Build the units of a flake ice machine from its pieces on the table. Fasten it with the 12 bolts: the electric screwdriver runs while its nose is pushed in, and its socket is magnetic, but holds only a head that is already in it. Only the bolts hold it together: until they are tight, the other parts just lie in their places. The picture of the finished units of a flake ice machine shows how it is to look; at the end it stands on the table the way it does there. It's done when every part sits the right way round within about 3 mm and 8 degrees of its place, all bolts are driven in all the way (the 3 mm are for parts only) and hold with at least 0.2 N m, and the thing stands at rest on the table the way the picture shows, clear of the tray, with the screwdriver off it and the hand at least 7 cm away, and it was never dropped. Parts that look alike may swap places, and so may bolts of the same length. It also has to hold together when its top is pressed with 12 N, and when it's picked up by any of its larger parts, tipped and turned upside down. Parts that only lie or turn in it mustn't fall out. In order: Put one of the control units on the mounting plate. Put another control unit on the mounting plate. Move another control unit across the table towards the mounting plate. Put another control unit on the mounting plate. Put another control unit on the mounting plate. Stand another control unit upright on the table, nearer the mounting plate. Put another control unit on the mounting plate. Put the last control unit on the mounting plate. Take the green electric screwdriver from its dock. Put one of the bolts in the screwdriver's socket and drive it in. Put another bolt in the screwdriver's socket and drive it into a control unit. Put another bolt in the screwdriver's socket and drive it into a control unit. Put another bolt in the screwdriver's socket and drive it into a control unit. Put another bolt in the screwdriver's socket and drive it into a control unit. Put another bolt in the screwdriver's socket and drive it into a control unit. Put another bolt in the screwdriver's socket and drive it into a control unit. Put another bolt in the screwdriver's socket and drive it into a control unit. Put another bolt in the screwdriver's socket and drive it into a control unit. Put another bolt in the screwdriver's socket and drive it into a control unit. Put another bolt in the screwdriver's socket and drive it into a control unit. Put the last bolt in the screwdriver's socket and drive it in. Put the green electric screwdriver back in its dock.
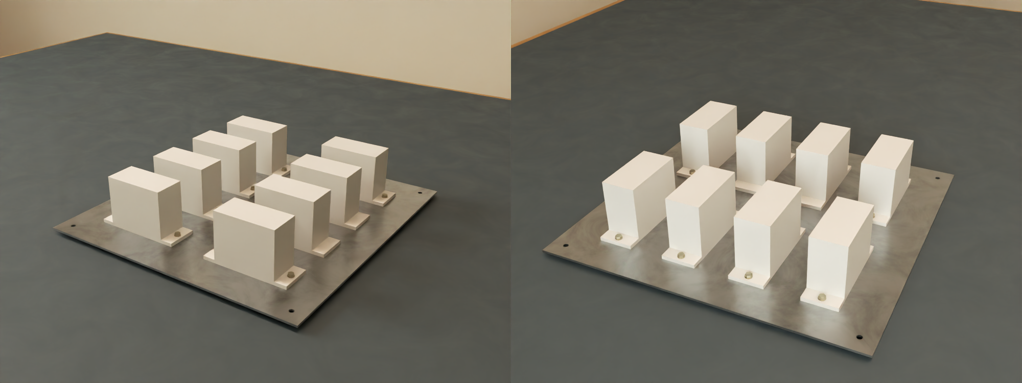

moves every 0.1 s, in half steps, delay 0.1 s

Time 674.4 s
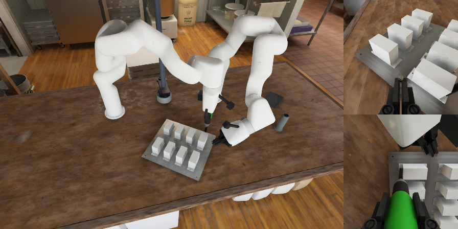C546 R546670414505600497458500409034e443586447 L555697391416550481478500598002e592586471

R501478502
R502484499
R502488499
hold
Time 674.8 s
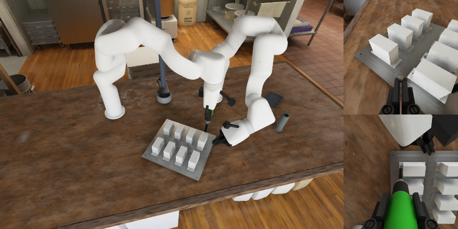C546 R546665414505600498458500409034e443586448 L555697391416550481478500598002e592586471

hold
hold
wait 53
R500486500
R498464501
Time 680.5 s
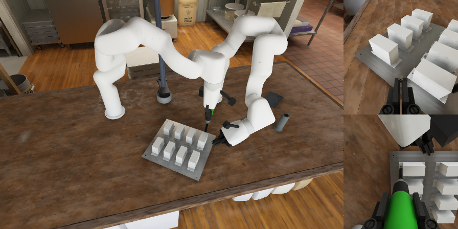C546 R546665414505600498458500409034e442586448 L555697391416550481478500598002e592586471

R501436502
R504414499500502500500
R505416484500510500500
R507440454500522500500
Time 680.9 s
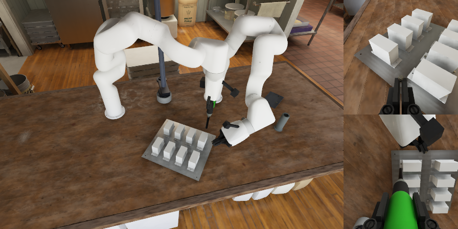C546 R547650414506600498456500410034e441585449 L555697391416550481478500598002e592586471

R509474433501532502500
R509494427501536502500
R514498436500532500500
R511498443498528501500
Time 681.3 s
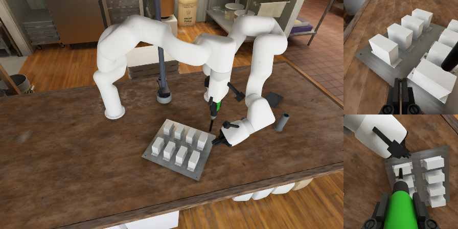C546 R549644400505600497437501423034e447589444 L555697391416550481478500598002e592586471

R509500453498522501500
R507498464499516498500
R504500476499510498500
R501498489500506500500
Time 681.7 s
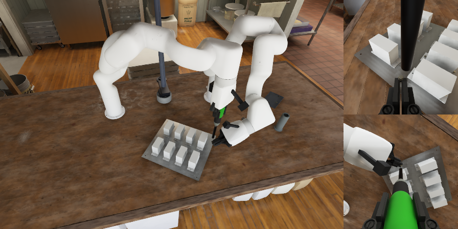C546 R551645391504600496426500433034e453595440 L555697391416550481478500598002e592586471

hold
R500498500
hold
hold
hold
